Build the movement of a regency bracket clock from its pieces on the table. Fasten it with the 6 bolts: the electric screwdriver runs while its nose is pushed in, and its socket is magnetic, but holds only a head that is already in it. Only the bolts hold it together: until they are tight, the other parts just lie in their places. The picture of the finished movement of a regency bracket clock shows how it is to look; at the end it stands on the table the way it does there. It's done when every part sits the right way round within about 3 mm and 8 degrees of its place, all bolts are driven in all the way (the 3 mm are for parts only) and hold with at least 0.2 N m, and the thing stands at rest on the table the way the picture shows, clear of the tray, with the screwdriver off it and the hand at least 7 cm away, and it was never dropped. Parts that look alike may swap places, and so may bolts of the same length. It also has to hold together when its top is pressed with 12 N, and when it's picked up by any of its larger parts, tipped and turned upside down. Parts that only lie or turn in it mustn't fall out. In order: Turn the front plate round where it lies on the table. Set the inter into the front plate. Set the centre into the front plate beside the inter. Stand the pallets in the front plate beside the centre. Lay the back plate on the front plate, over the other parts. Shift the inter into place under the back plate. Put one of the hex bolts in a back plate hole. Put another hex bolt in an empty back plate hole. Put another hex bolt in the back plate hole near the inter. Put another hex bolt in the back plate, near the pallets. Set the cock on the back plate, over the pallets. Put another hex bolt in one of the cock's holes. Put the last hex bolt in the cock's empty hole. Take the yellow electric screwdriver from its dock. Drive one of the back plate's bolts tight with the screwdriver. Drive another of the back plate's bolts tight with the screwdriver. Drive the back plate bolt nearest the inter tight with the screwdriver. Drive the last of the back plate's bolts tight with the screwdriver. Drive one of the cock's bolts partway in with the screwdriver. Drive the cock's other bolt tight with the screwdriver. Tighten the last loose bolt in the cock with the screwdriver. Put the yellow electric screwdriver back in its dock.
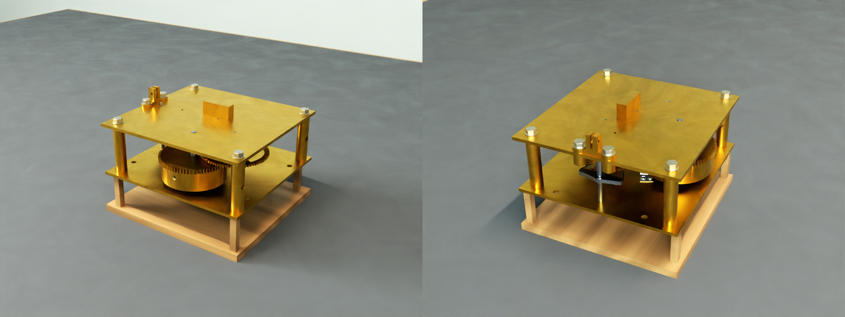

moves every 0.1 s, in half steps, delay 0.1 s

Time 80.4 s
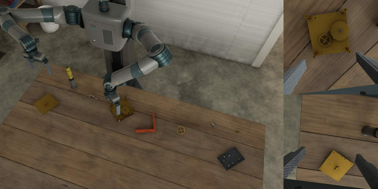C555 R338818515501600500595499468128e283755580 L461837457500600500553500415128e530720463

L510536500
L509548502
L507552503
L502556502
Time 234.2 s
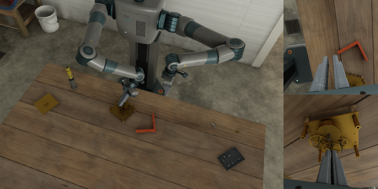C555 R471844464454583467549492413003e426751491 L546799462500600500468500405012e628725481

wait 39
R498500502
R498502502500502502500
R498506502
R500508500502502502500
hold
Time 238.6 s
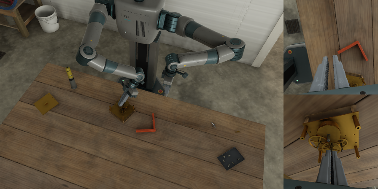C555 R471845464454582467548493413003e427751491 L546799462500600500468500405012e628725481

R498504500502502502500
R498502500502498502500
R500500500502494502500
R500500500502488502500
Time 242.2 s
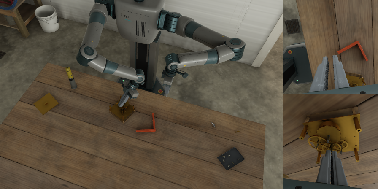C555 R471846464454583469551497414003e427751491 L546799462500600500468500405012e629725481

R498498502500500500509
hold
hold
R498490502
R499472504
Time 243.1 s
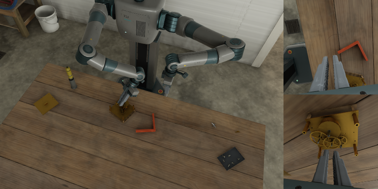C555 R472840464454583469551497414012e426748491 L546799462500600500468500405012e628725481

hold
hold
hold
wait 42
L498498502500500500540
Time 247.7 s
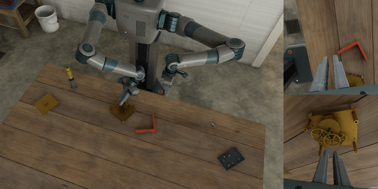C555 R472838464454583469551497414012e426746491 L546799462500600500468500405012e628725481

L510504500500500502540
L529514494501498504540
L558530486501498506525
L588546479502496508500
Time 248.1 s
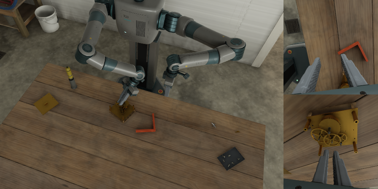C555 R471838464454583469551497414012e426746491 L548801461499600500469500405052e630726482

L605558475502496510500
L613564472502496512500
L617566473502496512500
L621564472502494512500
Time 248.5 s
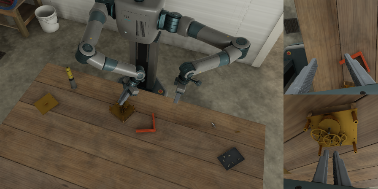C555 R472838464454583469551497414012e426746491 L564810457493600502471500404070e642735494

L624564476502494510500
L622564476500494510500
L617564475500496510500
L613562474500496510500
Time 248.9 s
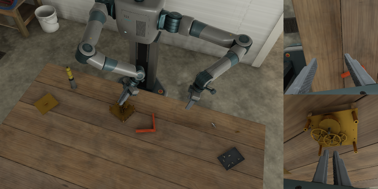C555 R472838464454583469551497414012e426746491 L584820452486599503473499404070e652743509

L611560472502496510500
R498498500 L611558472502496508500
L613560472502496510500
L613560472502496510500
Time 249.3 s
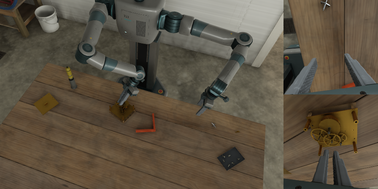C555 R472838464454583469551497414012e426746491 L602831447480598504475499403070e656746517

L610560470502494510500
L610556470502494510500
L605554473502494508500
L599552476502496508500
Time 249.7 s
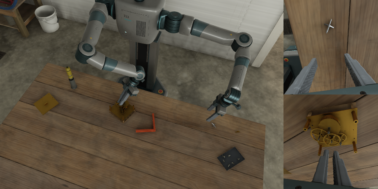C555 R472838464454583469551497414012e426746491 L620840442474596506478500402070e656747518

L584548481501496506500
L570540484
L549528490
L527514495
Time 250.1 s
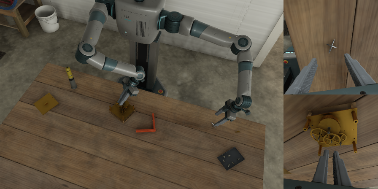C555 R472838464454583469551497414012e426746491 L633848439470595506480500402070e654748513

L512504500
hold
hold
hold
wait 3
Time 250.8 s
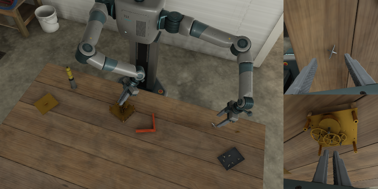C555 R471838464454583469551497414012e426746491 L636850438470595506480500402070e653748512

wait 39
L498496502500496500474
L498496502506482497500
L500496502511464494500
L501496504517442491500
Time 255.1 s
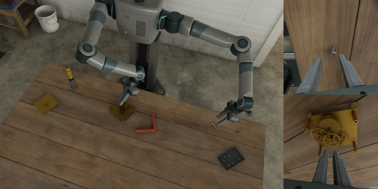C555 R472838464454583469551497414012e426746491 L636850438471595506485501401044e653748512

L501496504520426488500
L499496504522414486500
L498496502524410485500
L496498501522408486500e496494491
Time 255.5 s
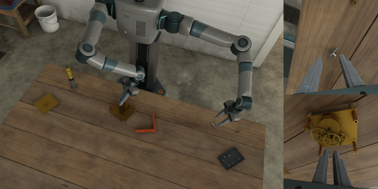C555 R471838464454583469551497414012e426746491 L636850438475597505525512404044e654748513

L496498501522408486500
L494498499520408486500
L494500501520408486500
L494500499517408484500
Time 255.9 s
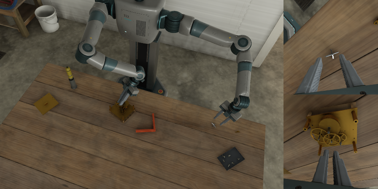C555 R471838464454583469551497414012e426746491 L636850438479598505569518430044e653747512

L493500497515408485500
L494500499515408485500
L492502500513406485500
L492502500513406485500
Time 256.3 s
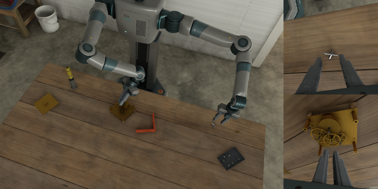C555 R471838464454583469551497414012e426746491 L635851437485599505595516475044e653747512

L492502500511406486500
L494502501509408486500
L494502503507410486500
L496502503506414489500
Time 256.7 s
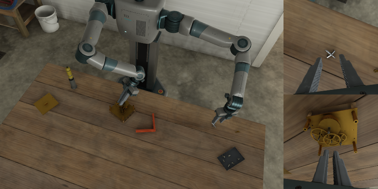C555 R471838464454583469551497414012e426746491 L635851437490599506596508526044e653747511

L496500501506422489500
L498498500504434491500
L498504500503450493500
L499522504501468496500
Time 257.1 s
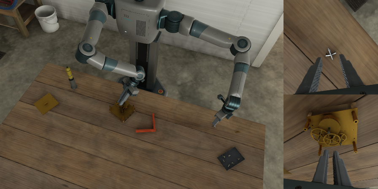C555 R471838464454583469551497414012e426746491 L634852437494600505577501563044e652747510

L499540506e488502478
L500548508500492498500
L501544506
L501528504
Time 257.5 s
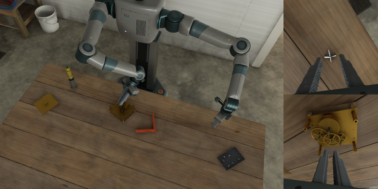C555 R472838464454583469551497414012e426746491 L634858438495600505570500571044e651748508

hold
L498502502
L498498502
hold
hold
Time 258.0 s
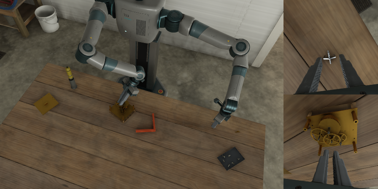C555 R471838464454583469551497414012e426746491 L634861438495600505570500571044e650748507

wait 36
L498500502
L498508502
L496518501
L494526501
L492526500
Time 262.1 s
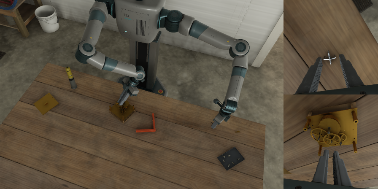C555 R471838464454583469551497414012e426746491 L634863438495600505570500571044e650749506

L494518501
hold
L498500502500500500500
hold
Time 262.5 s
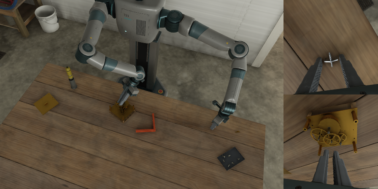C555 R471838464454583469551497414012e426746491 L634866438495600505570500571044e649750504

L498496502500500500460
L498498502500500500460
L498498502500500500460
L498498502500500500490
L498498502500500500490
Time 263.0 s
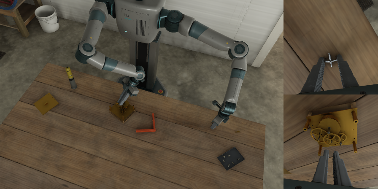C555 R471838464454583469551497414012e426746491 L634866438495600505570499571033e649750504

L498498502500500500490
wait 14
L500496502
L500484502
L501470504
L499448504
L497432505
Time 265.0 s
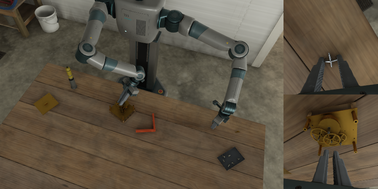C555 R472838464454583469551497414012e426746491 L634865438495600506570499571033e649750504

L495426505
L495430505
L497442505
L497454505
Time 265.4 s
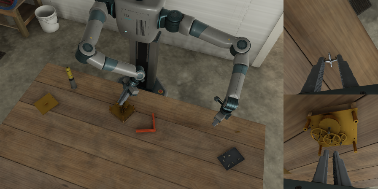C555 R471838464454583469551497414012e426746491 L633854438495600505570500571033e652747509

L499468504
hold
hold
hold
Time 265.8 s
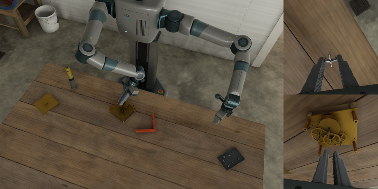C555 R471838464454583469551497414012e426746491 L633849438495600505570500572033e653746511

hold
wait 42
R494498503500500500538
R475498507502498498500
R449498510505498495500
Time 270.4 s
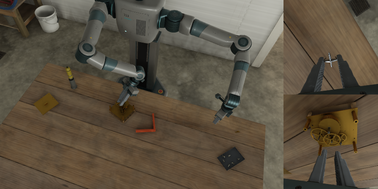C555 R471838464454583470551497414035e426746491 L633848438495600506570499571033e653746511

R416500510508496490500
R390502511512494487500 L498496502
R376500512514494487500
R372496515514492487500
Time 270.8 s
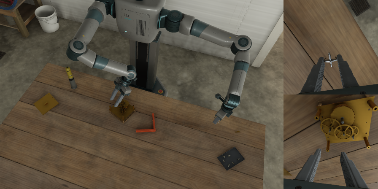C555 R458839465459587472553499415050e413744494 L633848438495600506570500571033e653746511

R373494517514494487500
R371492517513494485500
R369492516513494485500
R366492514513492485500
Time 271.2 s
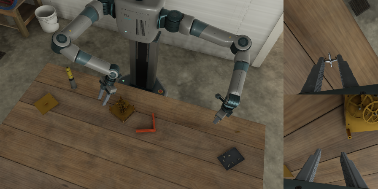C555 R438838467466591478557501418050e391740504 L633849438495600506570500571033e653746511

R367494516514492487500
R365494516514492487500e394480594
R367494516512494487500 Le497500494
R369492516511494486500
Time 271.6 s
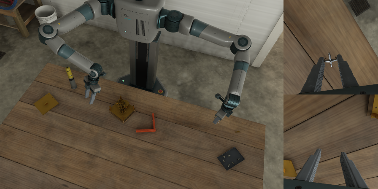C555 R417837469474595484560503420050e371737518 L633849438495600506570499571033e653746511

R372494515511494486500
R372496515511494486500
R371494517511492486500
R371492515511492486500
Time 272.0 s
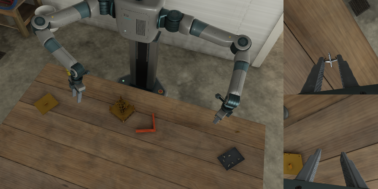C555 R397837471483598489563503423050e357735534 L633848438495600506570499571033e653746511

R371490515511492486500
R371494515509492486500
R368496514509492486500
R366498514509492486500e478510543
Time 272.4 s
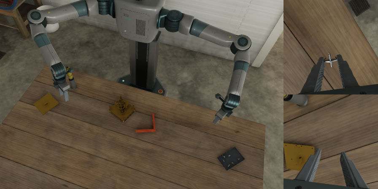C555 R376835473491599495567502426050e349735547 L633848438495600506570500571033e653746511

R365498516511492486500
R369496516511492486500
R377494516509494486500
R391494513508494488500
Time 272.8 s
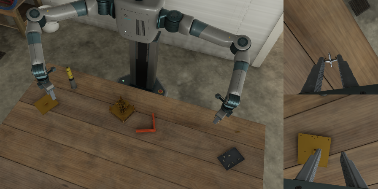C555 R355835475500600501570501429050e345737554 L633848438495600506570499571033e653747511

R407494512504496491500
R426496508
R453498507
R474498503500500502500
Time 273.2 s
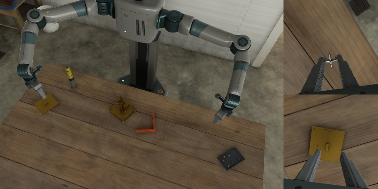C555 R340835477505600504572499430050e345740555 L633848438495600506570499571033e653747511

hold
R498498502
hold
hold
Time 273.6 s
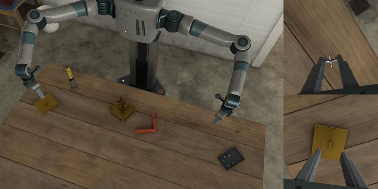C555 R338835477505600504572500430050e345741555 L633848438495600506570499571033e653747511

hold
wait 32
R500500502500500500476
R498512502
R499532504
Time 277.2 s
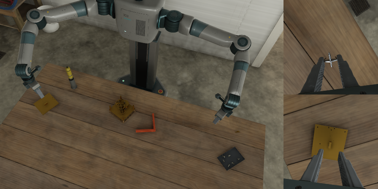C555 R338835477504600504572500430026e345740555 L633848438495600506570499571033e653747511

R497560505500502500500e508528480
R494586503
R494596501500504500500
R496596501
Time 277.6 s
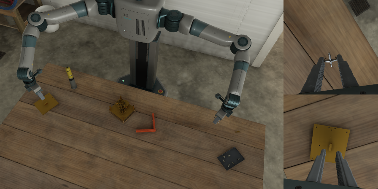C555 R338844477505600505571500430026e345744553 L633848438495600506570499571033e653746511

R498578500
R498558502
R498536502
hold
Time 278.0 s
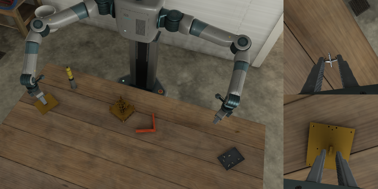C555 R337857477505600505570500429026e348752550 L633848438495600506570499571033e653746511

hold
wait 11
R501500504
R501506504
R503514506500502500500
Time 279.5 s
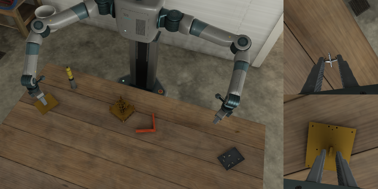C555 R337858477504600504571500429026e348753549 L633848438495600506570499571033e653746511

R503522506
R504524507
R502524508
R501522506
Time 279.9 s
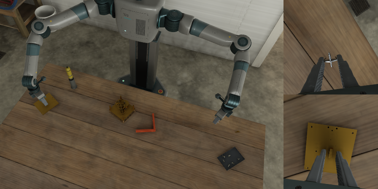C555 R338861477504600505570500429026e348754549 L633848438495600506570499571033e653746511

R501514504498500498500
hold
hold
R501500504500500500500
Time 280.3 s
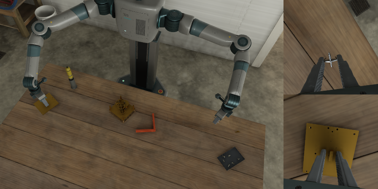C555 R338864478505600504570499428026e348756549 L633848438495600506570499571033e653746511

R501500504500500500474
hold
hold
hold
